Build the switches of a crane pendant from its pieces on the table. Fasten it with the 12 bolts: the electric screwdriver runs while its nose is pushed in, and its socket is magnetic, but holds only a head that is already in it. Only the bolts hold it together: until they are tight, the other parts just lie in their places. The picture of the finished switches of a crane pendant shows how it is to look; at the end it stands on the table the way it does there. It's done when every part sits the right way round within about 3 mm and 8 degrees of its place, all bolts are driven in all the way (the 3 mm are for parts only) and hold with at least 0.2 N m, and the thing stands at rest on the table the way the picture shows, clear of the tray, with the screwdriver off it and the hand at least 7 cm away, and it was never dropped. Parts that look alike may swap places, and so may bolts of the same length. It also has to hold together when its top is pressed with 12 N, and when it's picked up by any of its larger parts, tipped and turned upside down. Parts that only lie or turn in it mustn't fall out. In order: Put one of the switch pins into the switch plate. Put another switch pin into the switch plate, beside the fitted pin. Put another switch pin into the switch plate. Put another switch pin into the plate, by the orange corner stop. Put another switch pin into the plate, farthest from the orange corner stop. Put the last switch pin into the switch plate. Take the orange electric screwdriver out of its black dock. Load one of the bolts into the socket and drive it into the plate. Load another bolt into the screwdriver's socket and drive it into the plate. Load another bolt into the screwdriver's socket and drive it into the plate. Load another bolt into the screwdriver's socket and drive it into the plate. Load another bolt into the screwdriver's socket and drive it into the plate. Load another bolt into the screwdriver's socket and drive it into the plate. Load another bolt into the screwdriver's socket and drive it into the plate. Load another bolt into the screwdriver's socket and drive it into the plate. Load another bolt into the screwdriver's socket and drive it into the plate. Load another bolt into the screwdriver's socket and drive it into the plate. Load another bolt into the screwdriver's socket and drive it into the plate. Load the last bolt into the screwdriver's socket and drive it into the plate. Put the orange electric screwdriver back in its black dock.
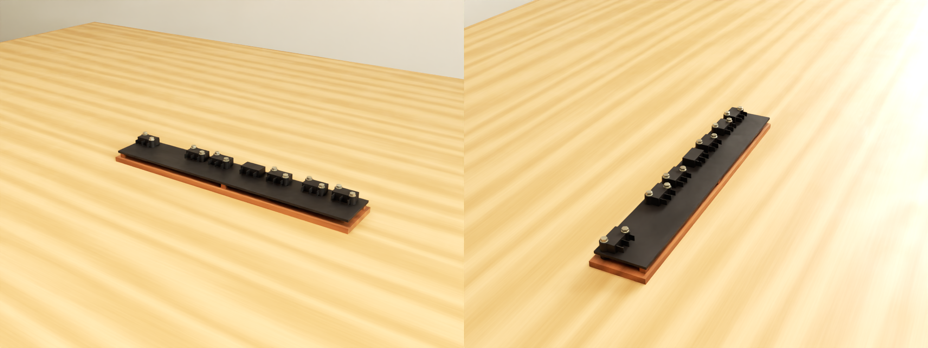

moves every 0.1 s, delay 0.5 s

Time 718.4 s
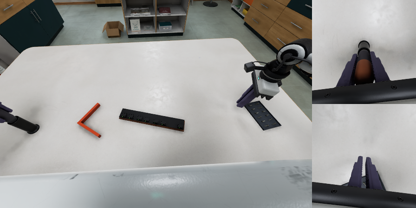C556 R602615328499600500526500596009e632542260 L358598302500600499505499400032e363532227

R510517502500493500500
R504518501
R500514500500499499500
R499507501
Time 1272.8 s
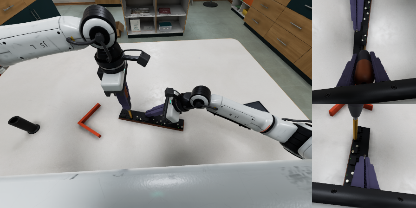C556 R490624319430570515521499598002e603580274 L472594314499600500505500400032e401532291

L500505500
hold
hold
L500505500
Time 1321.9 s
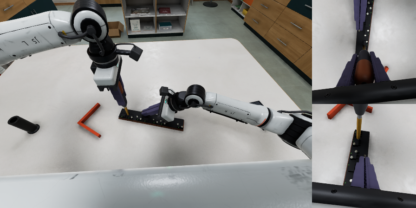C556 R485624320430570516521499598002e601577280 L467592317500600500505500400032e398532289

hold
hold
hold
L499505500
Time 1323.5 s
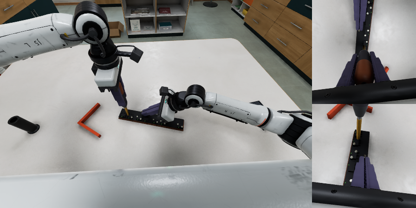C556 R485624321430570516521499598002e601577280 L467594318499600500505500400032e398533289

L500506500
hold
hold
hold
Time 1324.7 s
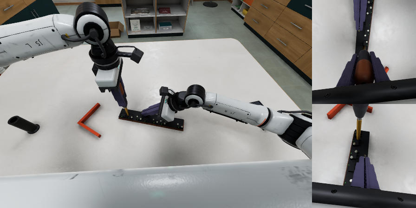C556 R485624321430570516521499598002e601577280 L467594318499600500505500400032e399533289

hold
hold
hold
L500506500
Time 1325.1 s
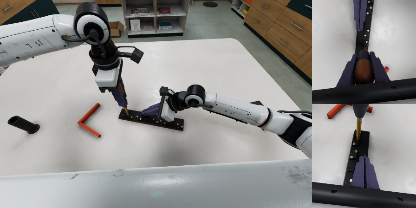C556 R485624321430570516521499598002e601577280 L467594318499600500505500400032e399533289

hold
hold
hold
hold
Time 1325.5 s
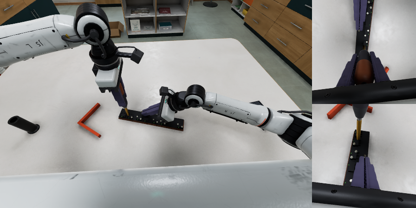C556 R485624321430570516521499598002e601577280 L467594318499600500505500400032e399533289

hold
L500506500
hold
hold
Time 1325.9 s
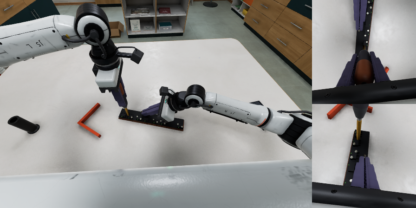C556 R485624321430570516521499598002e601577280 L467594318499600500505500400032e399533289

hold
hold
L500506500
hold
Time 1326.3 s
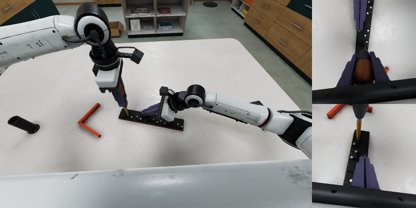C556 R485624321430570516521499598002e601577280 L467594318499600500505500400032e399533289

hold
hold
hold
hold
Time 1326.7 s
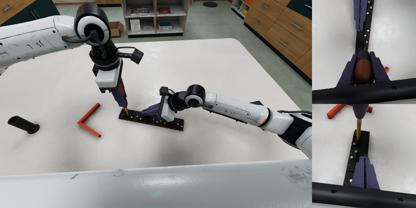C556 R485624321430570516521499598002e601577280 L467595318499600500506500400032e399533289

hold
hold
hold
hold
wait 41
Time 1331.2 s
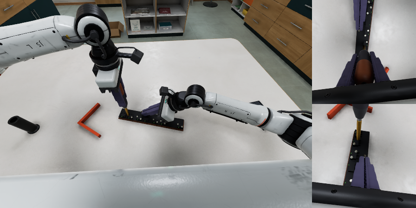C556 R485624321430570516521499598002e601577280 L467595318499600500505500400032e399533289

hold
hold
hold
hold
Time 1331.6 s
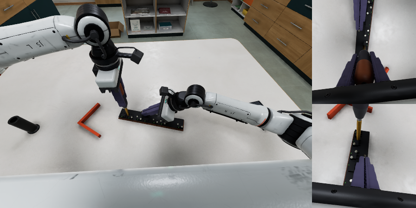C556 R485624321430570516521499598002e601577280 L467595318499600500505500400032e399533289

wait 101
L500505500
L500502500
L500497500
L500492500
L500488500
R501508499 L500482500
R502506499 L500479501500499500500
R502503499 L499479501500495500500
R504497499 L498482501500486500500
R504491499499499500500 L497485500500474500500
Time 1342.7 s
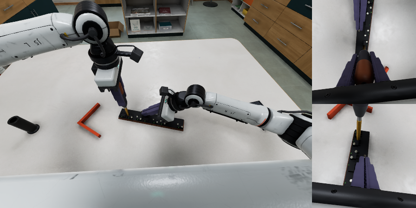C556 R485623320430570515521500598002e601577280 L467593317499600500505500400032e398533289

R500487500500498504500 L495487499500461500500
R494488499500495509500 L494487499500452500500
R485489497500491516500 L495487498500449500500
R479490497500489521500 L495487498500450500500
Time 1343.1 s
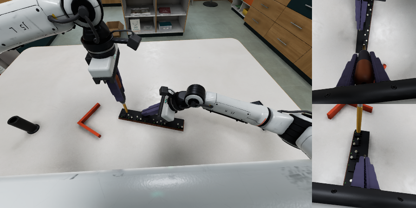C556 R486623320430570515521500598002e602576279 L467584317500600500508500400032e399529289

R476491497500489523500 L495487498500453501500
R475490497501489525500 L495489499500461500500
R475490496502489525500 L497493500500475500500
R477490496502490523500 L499497499500487500500
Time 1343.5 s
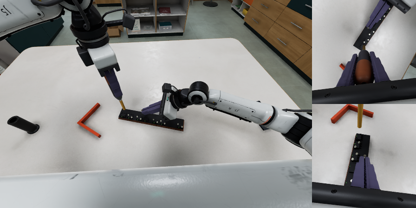C556 R486620320428568513518501598002e603575279 L466579317500600500551500414032e398525288

R481490496501493518500
R484492497501496511500
R485495497 L500499500
R487497498
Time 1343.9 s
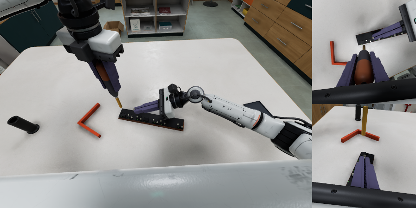C556 R475615318407537497499504600002e598584275 L463573316500600500597500476032e396522286

R491498498500500500500
R496499499
hold
hold
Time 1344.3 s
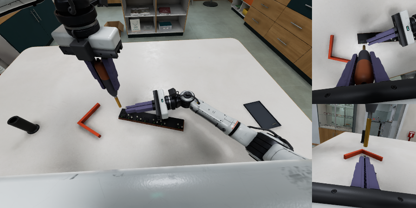C556 R467611317402511487487501599002e584594271 L463573316500600500599500487032e396521286

hold
R500500500
hold
hold
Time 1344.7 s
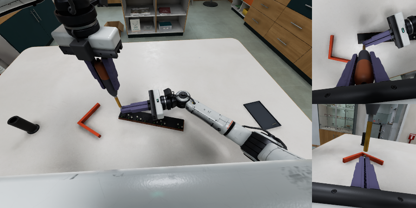C556 R463610316401510486486501599002e582594272 L463573316500600500599500487032e396521286

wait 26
L500500500
L499501500
L499503499
L500504499
L500504500e499499499
L500504500
R500499500 L500503500
L500502500
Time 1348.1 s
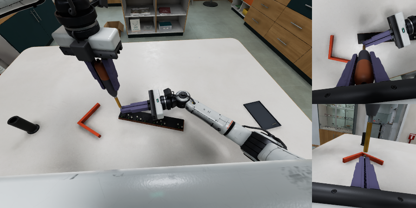C556 R462610316401511486486500599002e582594272 L463573316500600500599500487032e396522286

L500501500500504500500
L500501500500513500500
R500498500500500501500 L500501500500525500500
L500500500499539500500
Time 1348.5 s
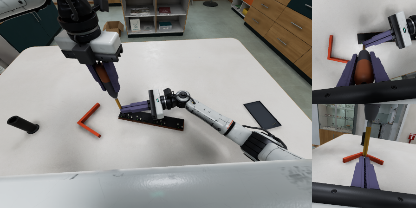C556 R462609316401511486486500599002e582594272 L463575316500600500599500487032e395522286

L501500499500548500500
L501500499500552500500
L501499499500552500500
L500500500499549500500e500501501
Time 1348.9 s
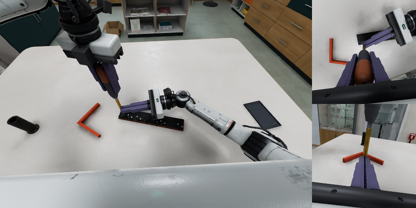C556 R462609316402511486486500599002e582594273 L463576316500600500596500473032e395522286

Re499499500 L500500500499539500500
L500500499500524500500
L500501499500512500500
L500500500500505500500
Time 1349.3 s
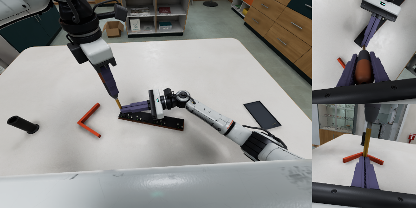C556 R463609316401510486486500599001e582594272 L463576316500600500562500422032e396524286

L500501499
hold
hold
hold
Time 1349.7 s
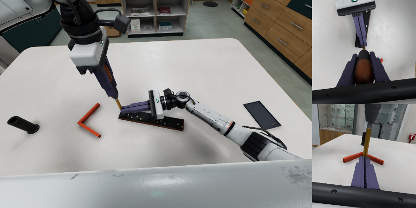C556 R462610316401510486486501599002e582594272 L463576316500600500507500400032e396526287

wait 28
R500500500500500500515
R500500500500500500511
hold
R500499500500500501500
hold
hold
R501501500
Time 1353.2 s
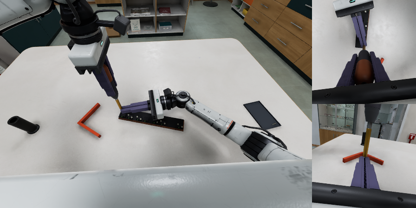C556 R462610316402511486486500599002e582594272 L463576316499600500505500400032e396526287

R505501500
R511500501
R519498502
R526498502497500498500 L500500500
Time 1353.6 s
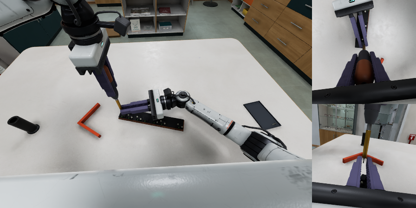C556 R462609316401510486486500599013e582594272 L463577316499600500505500400032e396526287

R531499500491501494500 L500501500
R537501499485503490500 L500506500
R545503498480504486500 L501513499
R552504498476505484500 L501519499
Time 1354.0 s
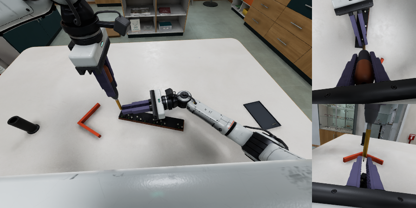C556 R465610316401510486486500599013e583594272 L463577316500600500505500400032e396526287

R554503496475507483500 L500520500
R554502496475509483500 L499518499
R554504496475511483500 L500511499e498502499
R553504496476512483496 L500504500
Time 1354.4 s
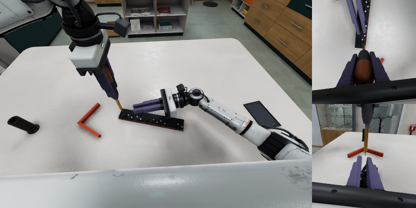C556 R478609317402517487490514598013e595589270 L463578316500600500505500400032e396527287

R552504496477513484500 L500501500
R552505496477514484500
R553503496478515483504
R554502496479516483500
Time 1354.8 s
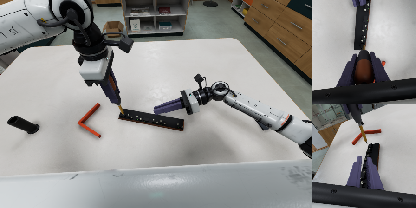C556 R499611316407535488505545589013e614575268 L463586316499600500505500400032e395532286

R554503497480518483500
R554503498481519484500
R555502498482520484500
R555502497483522484500
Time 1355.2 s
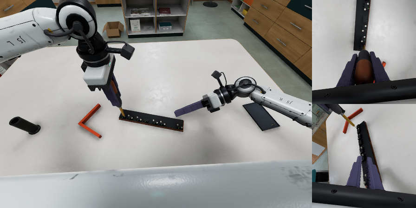C556 R523616310417555490540570559010e622563257 L460592312500600500504500400032e392535283

R554503498484523483500
R553503498485523484500
R554502498487524484500
R555501497488525484500
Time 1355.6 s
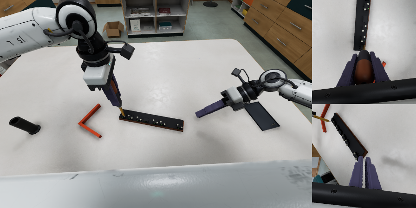C556 R547617308431572491569569522007e629551250 L460592312500600500504500400032e392535283

R554501497490525485500
R554502497491526485500e503493487
R555502496492527485500
R555501496494527485500
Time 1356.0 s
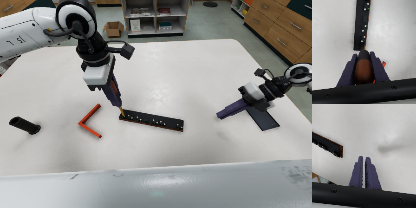C556 R571618307447585493584551480007e633543243 L460592312500600500504500400032e392535283

R555500496495527485500
R554501497497527485500
R552502498498527486500
R546504498499524488500
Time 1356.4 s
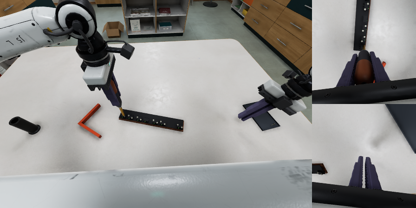C556 R595618305466594496577525441007e635538237 L460592312500600500504500400032e392535283

R533508499500516491500
R519513500501509495500
R508517500
R502516499
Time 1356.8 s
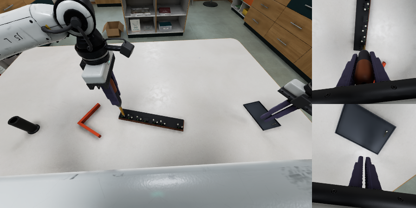C556 R619616309484599498553507416007e638531237 L463589315500600500505500400032e395532286

R500511500
R500506500500500499500
hold
hold
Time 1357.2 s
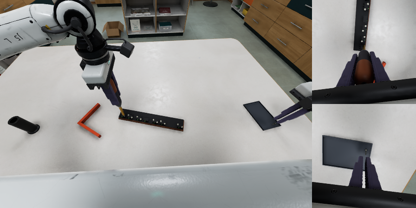C556 R637619308499600500524500403007e639531236 L463589315500600500505500400032e395532286

hold
hold
hold
hold
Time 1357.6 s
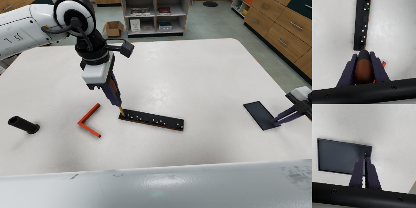C556 R638625308500600500524500403007e638532237 L463589315500600500505500400032e395532286

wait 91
L500499501
L500500501
L501501501
L501501500
hold
L500500500
L500500500
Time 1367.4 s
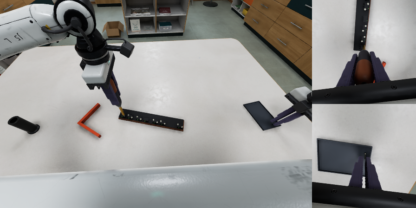C556 R638625308500600500524500403007e638532237 L463589316500600500505500400032e395532286

L500500500
hold
hold
L500500500
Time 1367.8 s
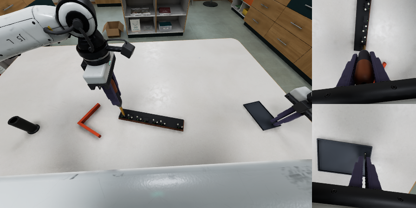C556 R638625308500600500524500403007e638532237 L463590316500600500505500400032e395533286

hold
hold
hold
hold
hold
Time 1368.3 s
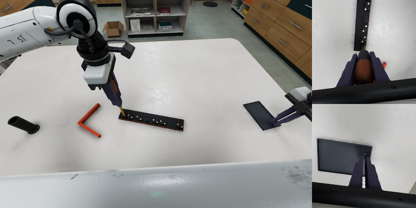C556 R638625308500600500524500403007e638532237 L463590316500600500505500400032e395533286

L500500500
hold
L500500500
L500500500
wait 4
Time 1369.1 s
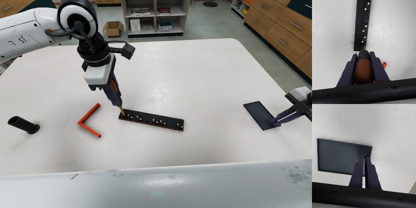C556 R638625308500600500524500403007e638532237 L463590316500600500505500400032e395533286

hold
L500500500
L500501500
L500502500
L500501499
L500500499
L500500500
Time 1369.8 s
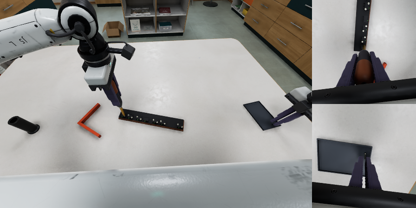C556 R638625308500600500524500403007e638532237 L463591316500600500505500400032e395533286

hold
L500500500
L500500500
L500500500
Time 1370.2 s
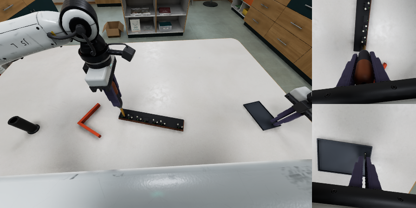C556 R638625308500600500524500403007e638532237 L463592316500600500505500400032e395534286

L500500500
hold
hold
hold
hold
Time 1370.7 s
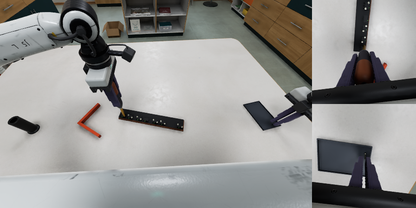C556 R638625308500600500524500403007e638532237 L463592316499600500505500400032e395534286

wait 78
R500501500
R500503500
R500505500
R500506500
R501506500
R501505500
R500504500
R500504501
R500504501
